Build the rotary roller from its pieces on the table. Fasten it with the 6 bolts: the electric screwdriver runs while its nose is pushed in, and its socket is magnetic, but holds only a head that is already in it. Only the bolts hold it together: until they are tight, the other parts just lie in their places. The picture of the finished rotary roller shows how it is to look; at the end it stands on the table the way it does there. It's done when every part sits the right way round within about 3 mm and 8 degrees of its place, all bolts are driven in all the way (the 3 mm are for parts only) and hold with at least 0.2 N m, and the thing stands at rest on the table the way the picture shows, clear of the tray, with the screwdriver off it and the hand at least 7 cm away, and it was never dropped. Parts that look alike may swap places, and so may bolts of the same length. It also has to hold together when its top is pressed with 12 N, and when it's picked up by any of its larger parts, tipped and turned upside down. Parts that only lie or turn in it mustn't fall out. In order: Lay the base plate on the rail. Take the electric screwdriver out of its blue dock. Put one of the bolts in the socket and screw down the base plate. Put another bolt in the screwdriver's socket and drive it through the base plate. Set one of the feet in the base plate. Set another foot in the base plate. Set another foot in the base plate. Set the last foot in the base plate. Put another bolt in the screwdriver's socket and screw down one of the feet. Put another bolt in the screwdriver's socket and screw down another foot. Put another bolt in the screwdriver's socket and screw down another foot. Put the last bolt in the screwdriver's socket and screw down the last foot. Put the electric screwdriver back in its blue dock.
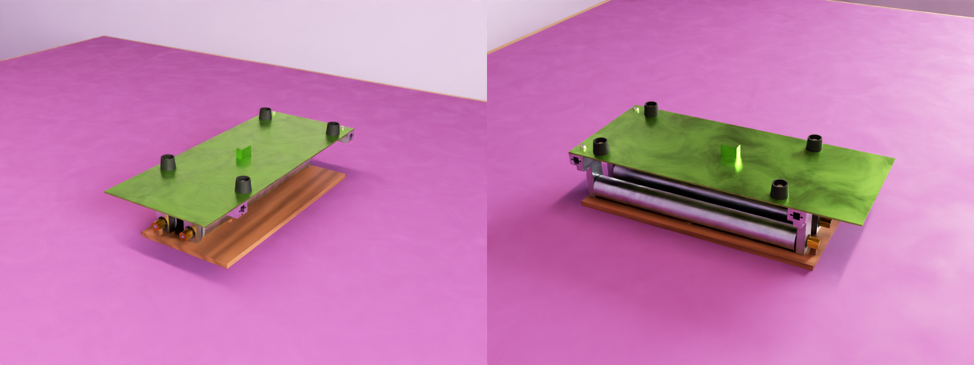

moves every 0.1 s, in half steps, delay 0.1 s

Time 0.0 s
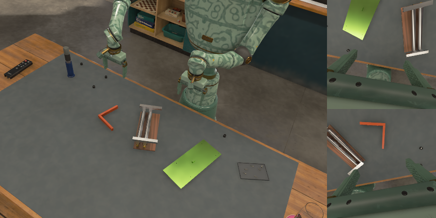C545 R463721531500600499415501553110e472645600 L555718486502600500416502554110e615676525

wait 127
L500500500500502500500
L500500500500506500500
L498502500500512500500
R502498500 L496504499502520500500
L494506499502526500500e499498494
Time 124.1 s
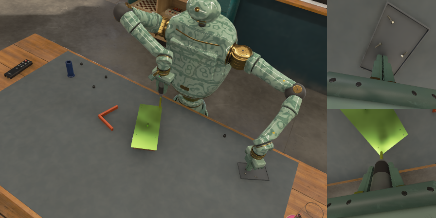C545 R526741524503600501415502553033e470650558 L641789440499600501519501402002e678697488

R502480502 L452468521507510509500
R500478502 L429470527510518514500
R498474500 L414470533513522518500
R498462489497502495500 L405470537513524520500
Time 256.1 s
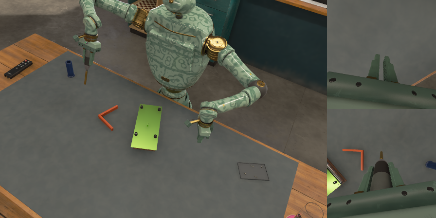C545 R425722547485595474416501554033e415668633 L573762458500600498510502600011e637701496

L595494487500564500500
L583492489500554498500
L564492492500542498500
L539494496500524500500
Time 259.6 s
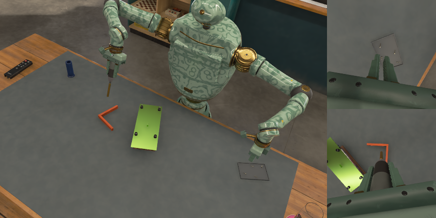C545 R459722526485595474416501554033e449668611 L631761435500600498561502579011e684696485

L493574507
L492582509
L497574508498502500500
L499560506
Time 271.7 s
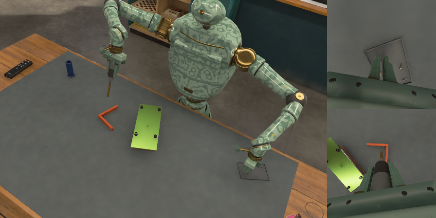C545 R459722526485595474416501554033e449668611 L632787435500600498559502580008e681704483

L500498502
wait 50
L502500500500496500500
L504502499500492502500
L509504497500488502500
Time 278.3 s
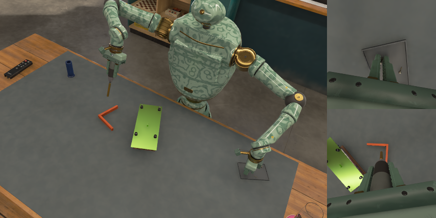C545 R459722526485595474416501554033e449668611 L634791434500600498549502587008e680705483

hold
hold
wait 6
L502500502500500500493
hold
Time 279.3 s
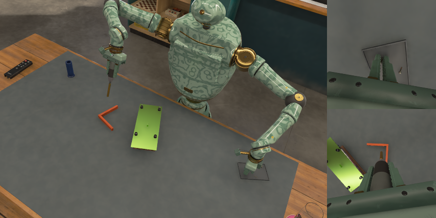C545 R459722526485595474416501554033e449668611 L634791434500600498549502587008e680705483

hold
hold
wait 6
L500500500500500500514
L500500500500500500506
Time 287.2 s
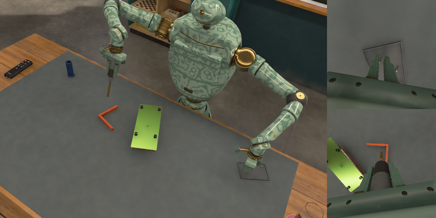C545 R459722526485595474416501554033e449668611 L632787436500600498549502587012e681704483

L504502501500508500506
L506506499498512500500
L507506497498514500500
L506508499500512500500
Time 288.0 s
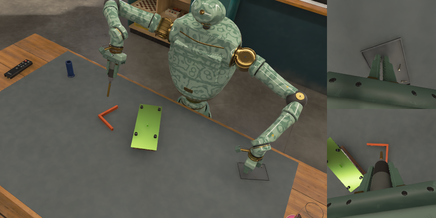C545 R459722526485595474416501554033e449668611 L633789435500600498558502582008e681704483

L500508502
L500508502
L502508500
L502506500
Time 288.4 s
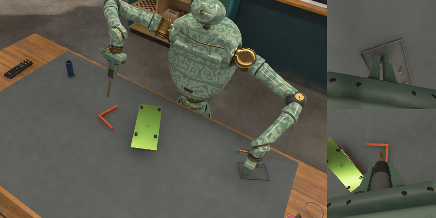C545 R459722526485595474416501554033e449668611 L633791436500600497558502582008e681705483

L502500500
hold
hold
hold
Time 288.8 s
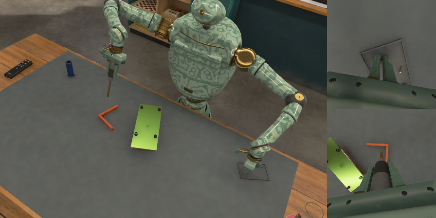C545 R459722526485595474416501554033e449668611 L633791435500600498558502582008e681705483

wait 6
L500500500500500500492
hold
hold
hold
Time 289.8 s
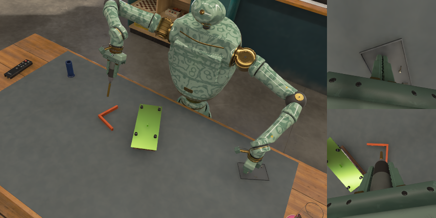C545 R459722526485595474416501554033e449668611 L633791435500600498558502582002e681705483

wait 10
L502498502
L502488500
L500476498500498500500
L487470504502488502500
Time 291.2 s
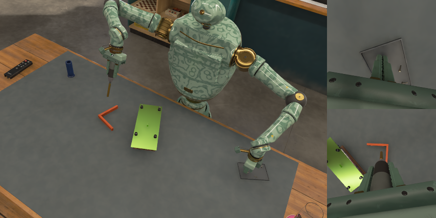C545 R459722526485595474416501554033e449668611 L634790435500600498558502582002e681705483

L470470511503474505500
L444470519511450510500
R502498500 L421470526516428513500
R520494489499500494500 L408468532522416514500
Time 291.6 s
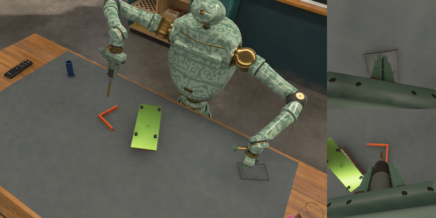C545 R459722526485595474416501554033e449668611 L625783437495600502534500594002e681704483

R542492476498500488500 L403466537526410512500
R562488466497500483500 L406466540529410511500
R571486461497498481500 L410470540531410507500
R575486462497498479500 L412472540536412506500
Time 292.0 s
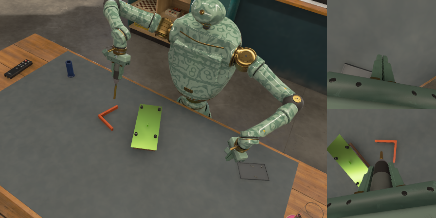C545 R468721520493596473416509554033e450666607 L606777444483598513472483595002e676706479

R577488460495500479500 L413472539538414504500
R577488460495500479500 L413472539540414500500
R577488462496498477500 L410474540545416499500e467504478
R575488460498498477500 L412474542547418497500
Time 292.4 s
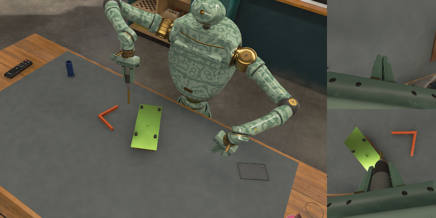C545 R484718512508595470418523553033e451662597 L588772452470592524424461553002e670708475

R576488458497500479500e512484449 L414472543550420494500
R578486458497500479500 L417472547554422493500
R576486458496500477500 L417472549556424491500
R574490457498500477500 L417472551557426489500
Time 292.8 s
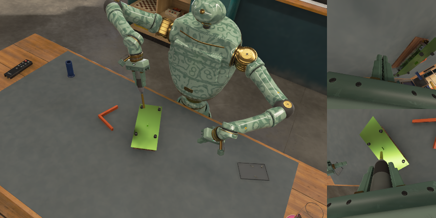C545 R499716503522593470422535552032e453659586 L572767461457583535410458489002e663708471

R574492457498500477500 L413470549559430487500
R576492458498498477500 L420474544557438487500
R573494459497498479500 L433480540551448488500
R567500462497500479500e518508452 L448486532540460490500
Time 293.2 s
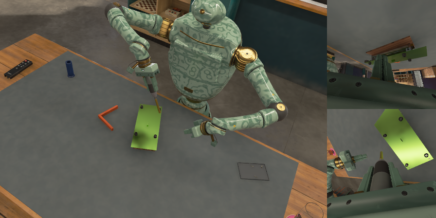C545 R515714494536588469428548551033e456660575 L555762472445571544426482435002e655710468

R560508465499500482500 L462486522530472493500
R550520470498500488500 L480490513517484495500
R540528476 L493496505
R531534483
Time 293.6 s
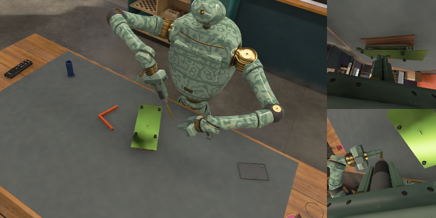C545 R526717487545583469434555551033e460663566 L548759476441566546438499421002e650711466

R524534488
R513522492
hold
R500498502
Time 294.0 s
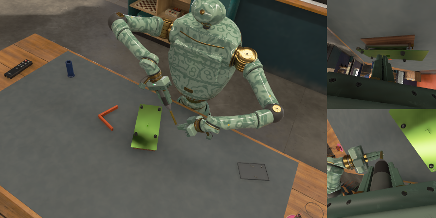C545 R530723484546583468434556550033e462665560 L548760476440566546438499421002e650711466

hold
hold
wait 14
R505502505
R511506510
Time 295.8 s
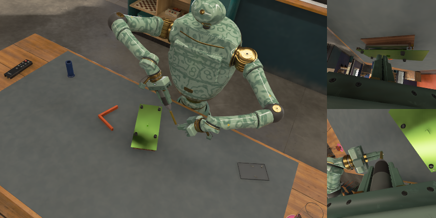C545 R530723484546583468434556550033e462665560 L548760476441566546438499421002e650711466

R514508512
R512506512
R509506508
R506504503
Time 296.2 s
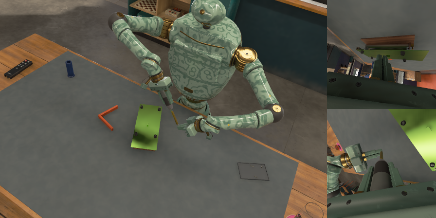C545 R533725486546583468434556550033e462665560 L548760476441566546438499421002e650711466

R504502501
hold
hold
R500498502
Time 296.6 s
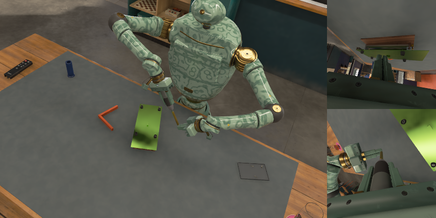C545 R533726486546583468434556550033e462665559 L548760476441566546438499421002e650711466

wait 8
R502500500
R504502501500498500500
R504502501491482507500
R502500500479460517500 L500496502
R502500500472446522500
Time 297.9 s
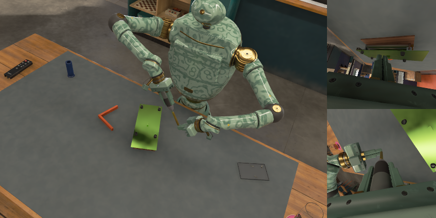C545 R534727486545583468430555546033e462666559 L548760476441566546438499421002e650711466

R502500498470444521500
R502502498470446520500
R502500500475452518500e496516497
R502500500491484505500
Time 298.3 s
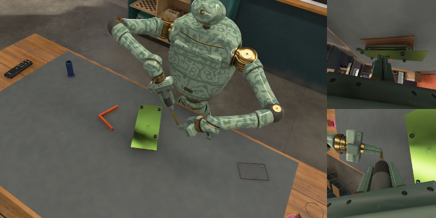C545 R534727487545584469413548504033e461671558 L548760476441566546438499421001e650711466

R502500500512526490500
R502500498526550480500
R502500498530558479500
R502500500530558479500
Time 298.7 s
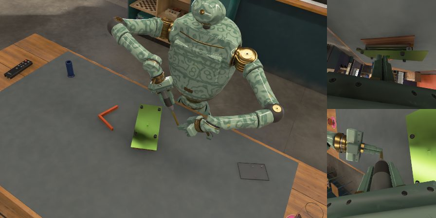C545 R534727487545584469415551513033e461670558 L548760476441566546438499421002e650711466

R502500500530560477500e510472502
R502500500530560477500
R502500500528556478500
hold
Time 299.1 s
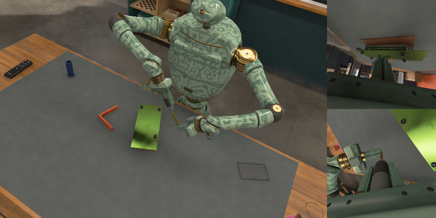C545 R534727486546583469438555556033e463665559 L548760476441566546438499421002e650711466

R502498500500502500500
R500496500493490505500
hold
R500498500498498500500
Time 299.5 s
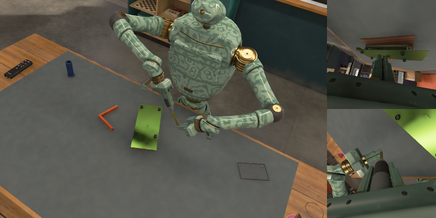C545 R534727486545583468446554564033e464663559 L548760476441566546438499421002e650711466

hold
R502498500
hold
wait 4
L500498502500500500516
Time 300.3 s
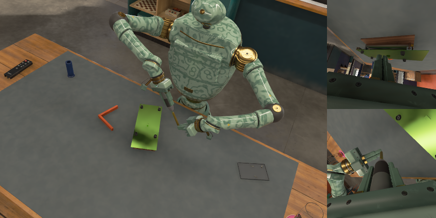C545 R534727486545583468445554563033e464664559 L548760476441566546438499421002e650711466

hold
hold
hold
hold
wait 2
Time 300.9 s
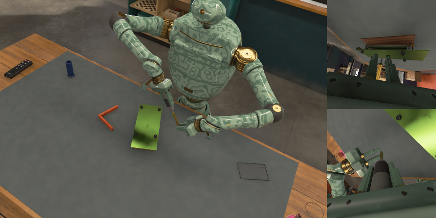C545 R534727486546583468445554563033e464664559 L548759477441566546438499421018e650711466

hold
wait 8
L500500500
R497494504 L502504498
R495490505 L505510497
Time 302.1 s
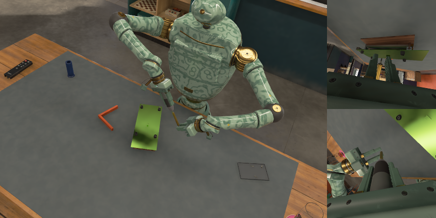C545 R534727486546583468445554563033e464664559 L548760476441566546438499421018e650711466

R493484507 L515514492493506503500
R490480511 L529514484483514505493
R479478507503498505500 L551514476468530509500
R460478496506494513500 L574514471453546513500
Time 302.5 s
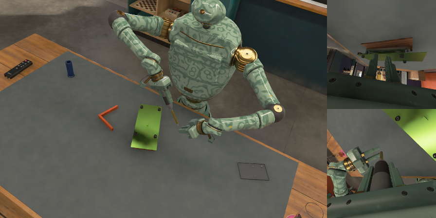C545 R532724487545583468445554563033e462663561 L552763473442568545433491426011e652712467

R440486482511492522500 L588516470445558513500
R428494472514488529500 L594518471441564513500
R421500465515486531500 L594516469443568513500
R417506460517484533500 L593514466445570511500
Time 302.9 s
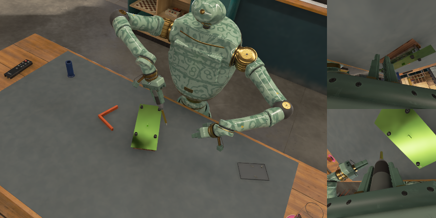C545 R519723483533592478433539563033e464661559 L570766466452579538413462469011e662709471

R416510458517484533500 L593516466448572508500
R416512456517484533500 L592516468450574506500
R426512458517486531500e546524443 L594516471453576504500
R441514462516486529500 L594514471455578503500
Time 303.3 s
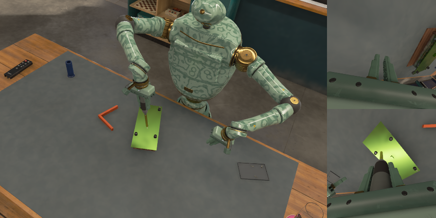C545 R502725474513599494420514558033e472662549 L588769458464589528416456532011e672706476

R461524476511490520500 L592516472460580500500
R476534488 L594518473462582498500
R488530498 L593520475464582496500
L593520475466582495500
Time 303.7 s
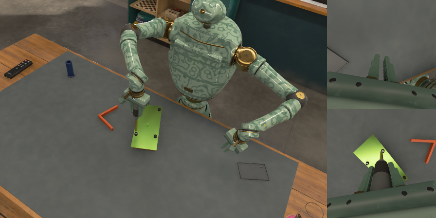C545 R495732469502600501416501553033e479668541 L607772452478596518450473582011e680702482

R500500502 L593520475469584491500
L595522475471586489500
L592524481476582488500
L588522484480578487500
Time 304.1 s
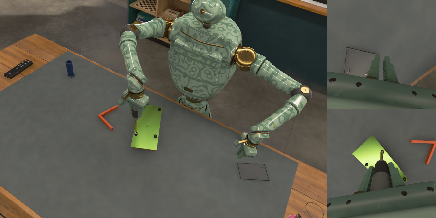C545 R494733470502600501416501554033e479669541 L625777448491599506506494600011e685698487

L575522488484566487500
L555524489489548490500
L536530492495528493500
L521536495
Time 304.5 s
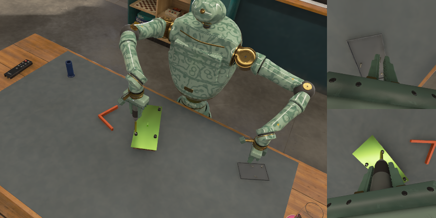C545 R494733470502600501416501554033e479669541 L639782446500600498547501588011e689695491

L508530499498502500500
hold
hold
L500498502500500500500
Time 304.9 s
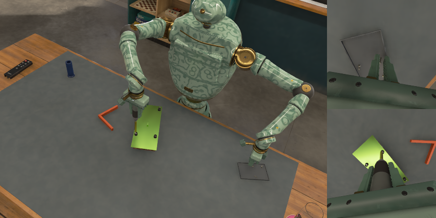C545 R494733470502600501416501554033e479669541 L641787445500600498549502587011e688696490

hold
hold
hold
hold
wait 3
